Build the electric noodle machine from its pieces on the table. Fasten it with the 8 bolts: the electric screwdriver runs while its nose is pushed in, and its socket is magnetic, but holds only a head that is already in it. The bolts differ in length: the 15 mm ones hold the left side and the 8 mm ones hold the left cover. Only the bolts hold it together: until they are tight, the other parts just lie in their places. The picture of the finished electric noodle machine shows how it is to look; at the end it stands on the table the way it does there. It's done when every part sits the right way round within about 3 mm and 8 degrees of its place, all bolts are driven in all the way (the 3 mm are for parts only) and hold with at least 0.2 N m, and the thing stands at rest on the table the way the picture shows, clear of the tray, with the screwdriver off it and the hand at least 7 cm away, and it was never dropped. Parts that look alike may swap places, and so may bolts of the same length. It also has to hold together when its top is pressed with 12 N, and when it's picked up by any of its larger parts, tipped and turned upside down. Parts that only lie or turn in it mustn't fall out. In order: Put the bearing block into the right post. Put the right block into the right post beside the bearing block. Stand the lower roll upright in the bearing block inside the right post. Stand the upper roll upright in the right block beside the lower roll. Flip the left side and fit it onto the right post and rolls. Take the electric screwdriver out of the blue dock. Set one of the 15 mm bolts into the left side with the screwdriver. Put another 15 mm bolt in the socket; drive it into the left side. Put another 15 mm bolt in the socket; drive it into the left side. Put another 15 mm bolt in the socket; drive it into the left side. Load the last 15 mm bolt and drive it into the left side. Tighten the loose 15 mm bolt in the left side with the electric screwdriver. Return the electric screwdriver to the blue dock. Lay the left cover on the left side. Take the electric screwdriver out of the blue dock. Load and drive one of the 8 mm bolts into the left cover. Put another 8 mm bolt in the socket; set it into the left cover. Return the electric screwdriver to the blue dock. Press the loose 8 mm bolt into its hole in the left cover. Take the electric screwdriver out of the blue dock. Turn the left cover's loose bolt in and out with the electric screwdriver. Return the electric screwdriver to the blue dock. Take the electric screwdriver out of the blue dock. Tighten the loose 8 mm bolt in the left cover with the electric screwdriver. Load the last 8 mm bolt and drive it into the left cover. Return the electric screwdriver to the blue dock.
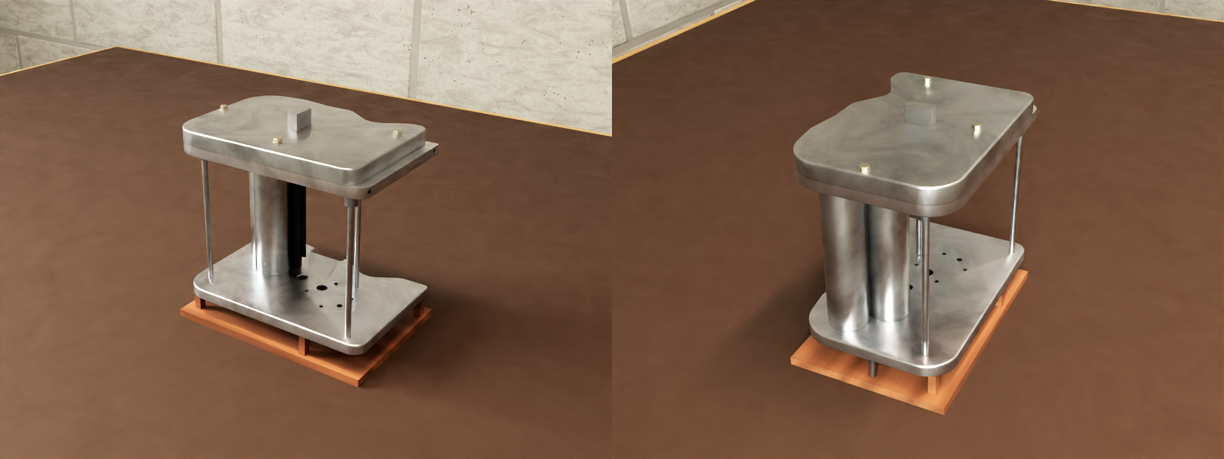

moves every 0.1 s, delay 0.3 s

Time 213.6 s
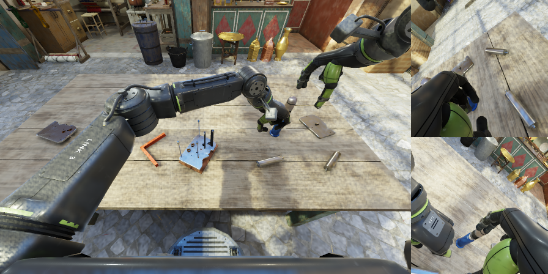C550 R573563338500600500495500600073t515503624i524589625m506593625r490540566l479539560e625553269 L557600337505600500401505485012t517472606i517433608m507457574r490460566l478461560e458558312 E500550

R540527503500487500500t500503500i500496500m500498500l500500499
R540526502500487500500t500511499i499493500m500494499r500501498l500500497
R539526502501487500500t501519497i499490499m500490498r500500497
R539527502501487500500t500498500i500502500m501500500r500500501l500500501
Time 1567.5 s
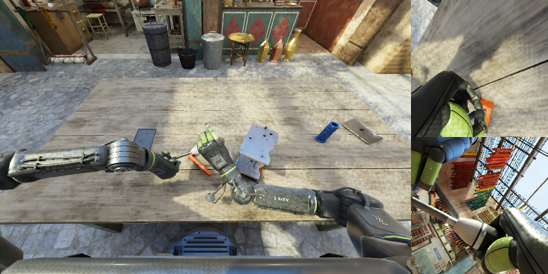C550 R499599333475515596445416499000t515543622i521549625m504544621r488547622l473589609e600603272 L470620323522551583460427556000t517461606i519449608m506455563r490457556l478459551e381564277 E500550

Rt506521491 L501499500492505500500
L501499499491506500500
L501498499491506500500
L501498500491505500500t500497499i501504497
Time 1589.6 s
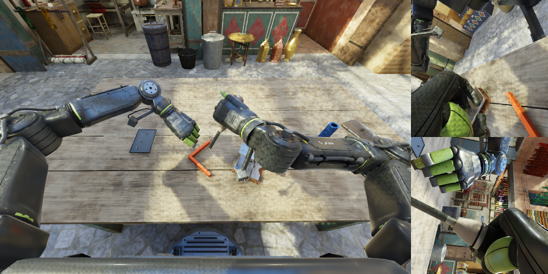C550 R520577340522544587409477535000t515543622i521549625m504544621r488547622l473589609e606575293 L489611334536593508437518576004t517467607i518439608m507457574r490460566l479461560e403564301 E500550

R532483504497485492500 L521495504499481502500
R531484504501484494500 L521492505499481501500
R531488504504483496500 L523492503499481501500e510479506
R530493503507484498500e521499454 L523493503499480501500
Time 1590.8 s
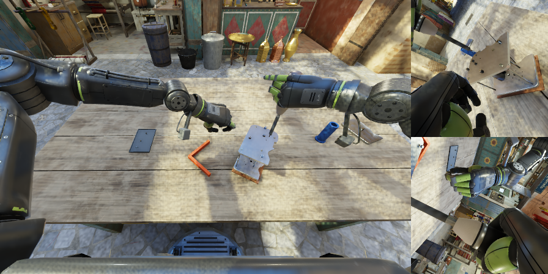C550 R557560346487530594401504485000t515543622i521549625m504544621r488547622l473589609e636552250 L519598341513596526401514500004t517467607i518439608m507457574r490460566l479461560e422528306 E500550

R497501499 L510495503500489500500
L506496501500494500500
L502497500500497500500
hold
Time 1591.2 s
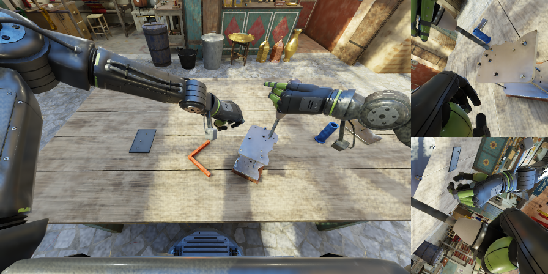C550 R555570347486529595401505484000t515543622i521549625m504544621r488547622l473589609e633557250 L523601344505596526404512475004t517467607i518439608m507457574r490460566l479461560e431525308 E500550

hold
L499499499
hold
hold
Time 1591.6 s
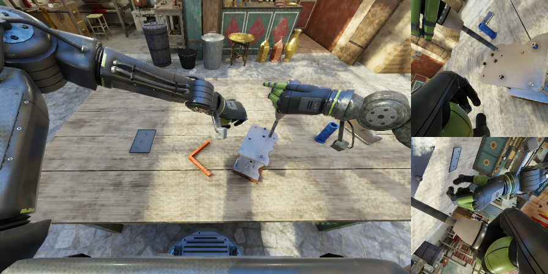C550 R554569347486529595401505484000t515543622i521549625m504544621r488547622l473589609e633557250 L525600344503596526405511471004t517467607i518439608m507457574r490460566l479461560e432525308 E500550

hold
hold
hold
hold
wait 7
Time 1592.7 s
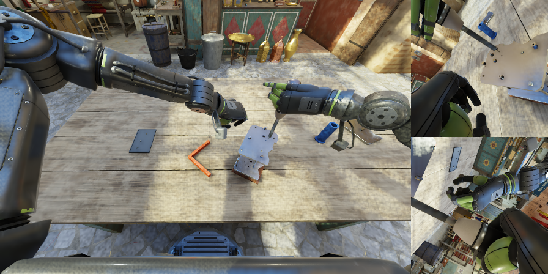C550 R554569347486529595401505484000t515543622i521549625m504544621r488547622l473589609e633557250 L525600344504596526405512471004t517467607i518439608m507457574r490460566l479461560e432525308 E500550

hold
hold
hold
hold
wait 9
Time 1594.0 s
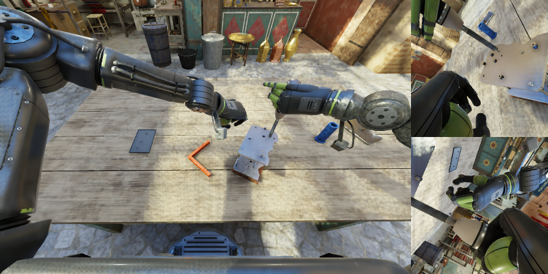C550 R554569347486529595401505484000t515543622i521549625m504544621r488547622l473589609e633557250 L525600344504596526405512471004t517467607i518439608m507457574r490460566l479461560e432525308 E500550

hold
hold
hold
hold
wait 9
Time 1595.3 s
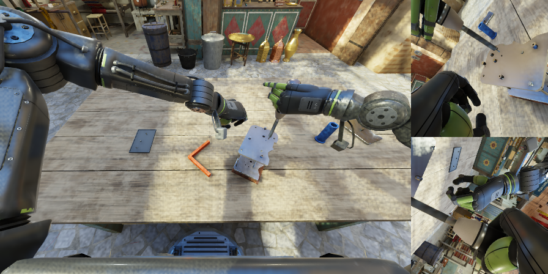C550 R554569347486529595401505484000t515543622i521549625m504544621r488547622l473589609e633557250 L525600344504596526405512471004t517467607i518439608m507457574r490460566l479461560e432525308 E500550

hold
hold
hold
hold
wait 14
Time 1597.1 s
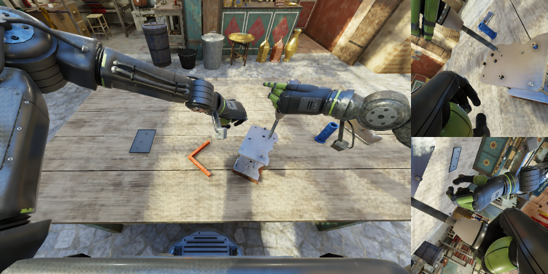C550 R554569347486529595401505484000t515543622i521549625m504544621r488547622l473589609e633557250 L525600344504596526405512471004t517467607i518439608m507457574r490460566l479461560e432525308 E500550

hold
hold
hold
hold
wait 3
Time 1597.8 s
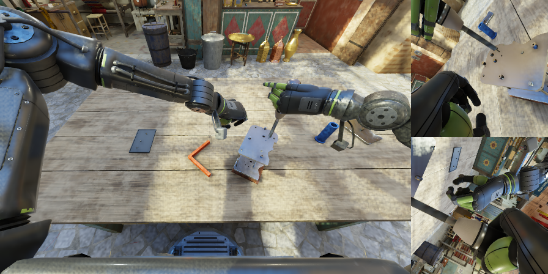C550 R554569347486529595401505484000t515543622i521549625m504544621r488547622l473589609e633557250 L525600344504596526405512471004t517467607i518439608m507457574r490460566l479461560e432525308 E500550

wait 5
R499499499500500500500
R498502499501500501500
R498503499501500502500
R498501499
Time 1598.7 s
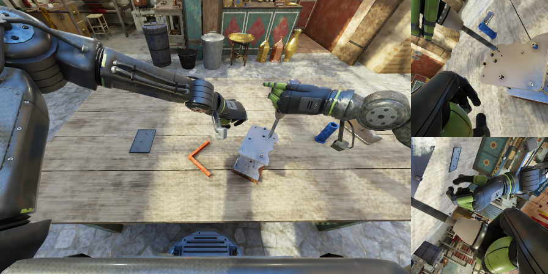C550 R554569347486529595401505484000t515543622i521549625m504544621r488547622l473589609e633557250 L525600344504596526405512471004t517467607i518439608m507457574r490460566l479461560e432525308 E500550

R498499499
hold
hold
hold
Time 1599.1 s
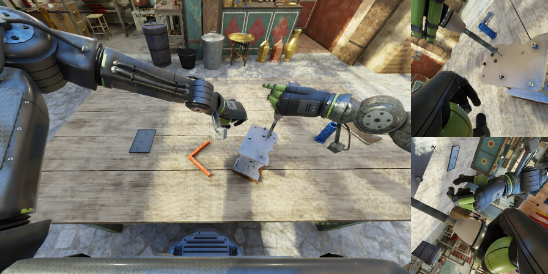C550 R554571347485527595401503484000t515543622i521549625m504544621r488547622l473589609e633558249 L525600344504596526405512471004t517467607i518439608m507457574r490460566l479461560e432525308 E500550

hold
hold
hold
hold
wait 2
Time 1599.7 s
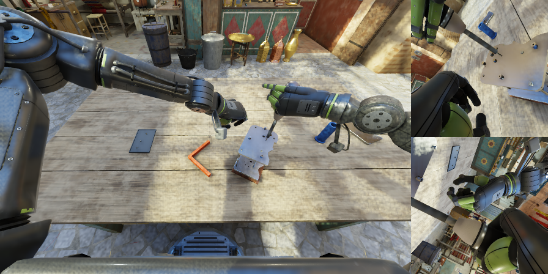C550 R554571347485527595401503484000t515543622i521549625m504544621r488547622l473589609e633558249 L525600344504596526405512471004t517467607i518439608m507457574r490460566l479461560e432525308 E500550

hold
hold
hold
hold
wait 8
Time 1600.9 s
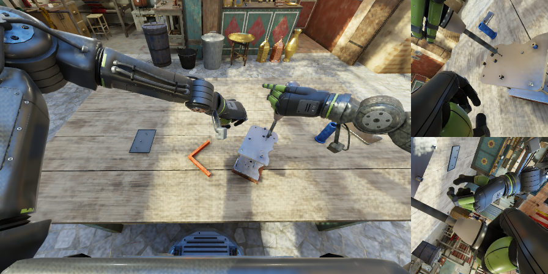C550 R554571347485527595401503484000t515543622i521549625m504544621r488547622l473589609e633558249 L525600344504596526405512471004t517467607i518439608m507457574r490460566l479461560e432525308 E500550

hold
hold
hold
hold
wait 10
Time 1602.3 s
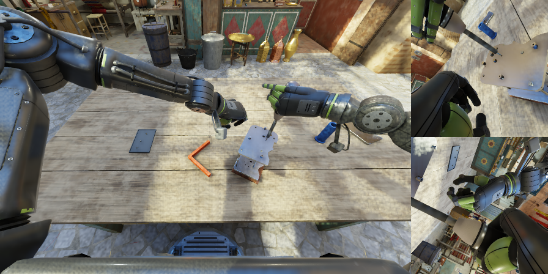C550 R554571347485527595401503484000t515543622i521549625m504544621r488547622l473589609e633558249 L525600344504596526405512471004t517467607i518439608m507457574r490460566l479461560e432525308 E500550

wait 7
R499498499499499500500
hold
hold
hold
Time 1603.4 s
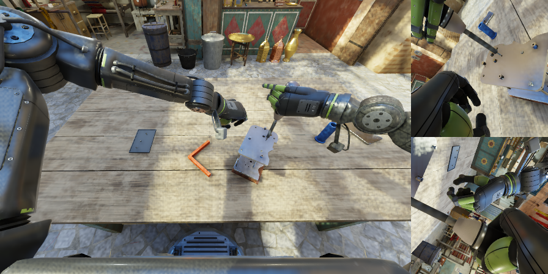C550 R554571347485527595401503484000t515543622i521549625m504544621r488547622l473589609e633558249 L525600344504596526405512471004t517467607i518439608m507457574r490460566l479461560e432525308 E500550

hold
hold
hold
hold
